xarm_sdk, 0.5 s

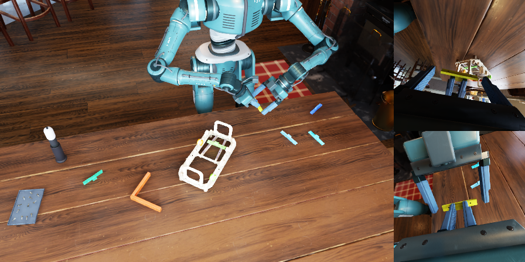R 415 -15 165, 0 71 -71, 100 0 0, 17. L 414 3 160, 0 -71 -70, 100 0 0, 110. Base. Camera 1345 -575 1074, -66 21 -72, 27 96 2
right.set_servo_cartesian([414.7, -14.8, 165.1, -179.7, -44.8, 89.9])
right.set_gripper_position(129)
left.set_servo_cartesian([414.4, 2.5, 160.3, -180.0, 45.3, 90.0])
left.set_gripper_position(850)
base.move(0.0, 0.0, 0.0)

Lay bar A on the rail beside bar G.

right.set_servo_cartesian([436.6, -80.7, 160.1, -180.5, -29.7, 105.8])
right.set_gripper_position(0)
left.set_servo_cartesian([408.8, 36.7, 180.7, -179.7, 41.6, 86.0])
base.move(0.0, -0.1, 0.0)
